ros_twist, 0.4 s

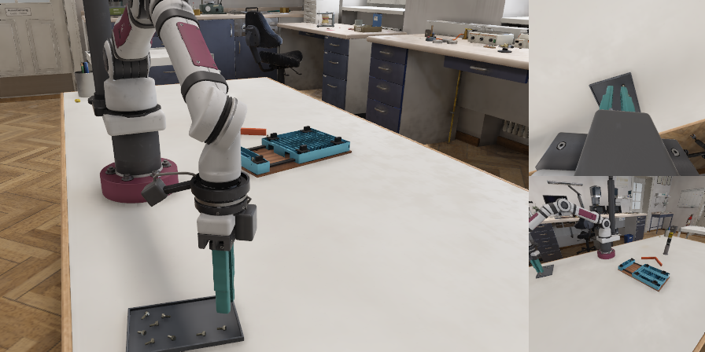R 37 -521 805, 0 1 -100, -52 -85 -1, 13. Camera -107 -1009 1186, 35 86 -38, 93 -38 0

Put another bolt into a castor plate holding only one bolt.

twist: {linear: {x: -0.010, y: -0.020, z: -0.005}, angular: {x: 0.00, y: -0.01, z: 0.04}}
gripper: {position: 0.013}
